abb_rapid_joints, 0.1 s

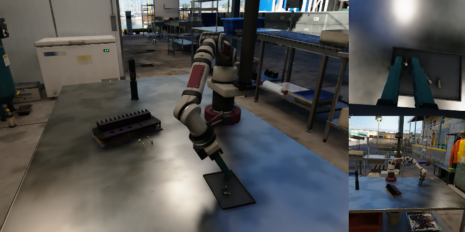R joints -52 67 59 -2 89 16, 203 422 30, -51 1 -86, 1 100 0, 17. Camera 518 965 480, -25 -88 -40, -96 29 -2
MoveAbsJ [-52.3,66.9,59.1,-1.5,89.0,15.8], vmax, fine, tool0;
g_MoveTo 17.1;

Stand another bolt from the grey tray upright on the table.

MoveAbsJ [-52.3,66.9,59.4,-1.3,88.6,15.9], vmax, fine, tool0;
